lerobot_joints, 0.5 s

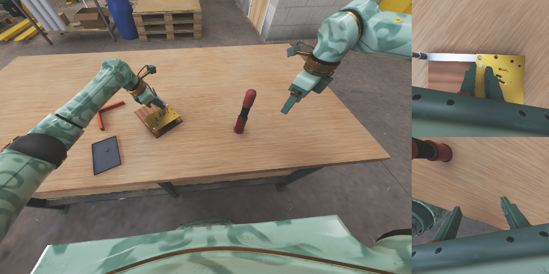R joints 119 62 -108 108 -115 103 -25, 487 -322 183, 1 0 -100, 61 -79 0, 70. L joints 68 27 -51 72 94 -91 -5, 647 155 67, 22 -38 -90, -89 -46 -3, 16. Torso joints 249. Base. Camera 174 -6 509, 54 -5 -84, -9 -100 0
{"right_j1.pos": 119.0, "right_j2.pos": 61.6, "right_j3.pos": -107.5, "right_j4.pos": 107.6, "right_j5.pos": -115.2, "right_j6.pos": 103.0, "right_j7.pos": -24.9, "right_grip.pos": 64, "left_j1.pos": 68.4, "left_j2.pos": 27.1, "left_j3.pos": -51.2, "left_j4.pos": 71.7, "left_j5.pos": 94.2, "left_j6.pos": -91.0, "left_j7.pos": -5.3, "left_grip.pos": 15, "t1.pos": 249.3, "forward.pos": 0.0, "left.pos": 0.0, "turn_left.pos": 0.0}

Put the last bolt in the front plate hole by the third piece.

{"right_j1.pos": 118.9, "right_j2.pos": 61.6, "right_j3.pos": -107.5, "right_j4.pos": 107.6, "right_j5.pos": -115.2, "right_j6.pos": 102.9, "right_j7.pos": -24.9, "right_grip.pos": 64, "left_j1.pos": 70.2, "left_j2.pos": 28.8, "left_j3.pos": -50.9, "left_j4.pos": 74.5, "left_j5.pos": 97.3, "left_j6.pos": -94.3, "left_j7.pos": -2.2, "left_grip.pos": 24, "t1.pos": 249.3, "forward.pos": 0.0, "left.pos": 0.0, "turn_left.pos": 0.0}
